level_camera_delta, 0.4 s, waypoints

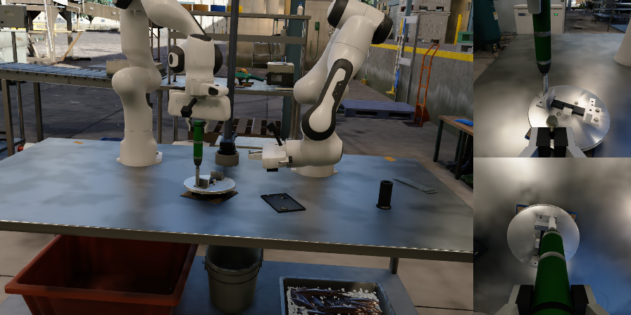R -108 309 1447, -1 100 -1, -95 0 33, 30. L 66 393 1452, -99 10 7, 7 0 100, 3. Camera 1309, 1 27 96, 100 -4 0

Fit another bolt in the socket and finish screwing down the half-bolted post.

R506474501500500500470 L500500500500500500498
